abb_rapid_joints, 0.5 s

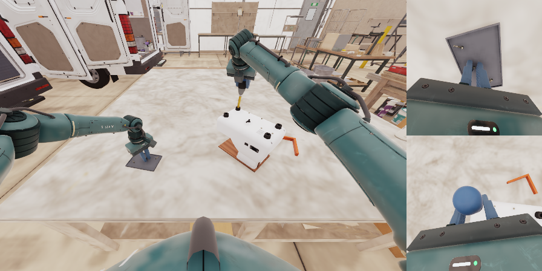R joints 93 5 -65 36 39 -85 54, 733 -178 319, 54 -30 -79, -49 -87 -1, 36. L joints 92 34 -125 66 -73 60 -102, 560 285 15, 0 0 -100, -78 63 0, 11. Torso joints 358. Base. Head 0 40. Camera 113 0 536, 77 0 -64, 0 -100 0
T_ROB_R: MoveAbsJ [93.3,5.0,-65.1,35.8,39.4,-85.3,54.4], vmax, fine, tool0;
T_ROB_R: g_MoveTo 35.9;
T_ROB_L: MoveAbsJ [91.5,33.6,-125.2,65.6,-73.0,59.5,-102.0], vmax, fine, tool0;
T_ROB_L: g_MoveTo 11.1;
Set_torso [357.9];
Set_base [0.0,0.0,0.0];
Set_head [0.1,40.0];

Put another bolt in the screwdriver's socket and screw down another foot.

T_ROB_R: MoveAbsJ [92.9,4.8,-65.2,35.0,39.5,-84.8,54.2], vmax, fine, tool0;
T_ROB_R: g_MoveTo 26.2;
T_ROB_L: MoveAbsJ [92.6,34.0,-124.7,65.4,-72.6,61.1,-102.7], vmax, fine, tool0;
T_ROB_L: g_MoveTo 11.4;
Set_base [0.0,-0.2,0.0];
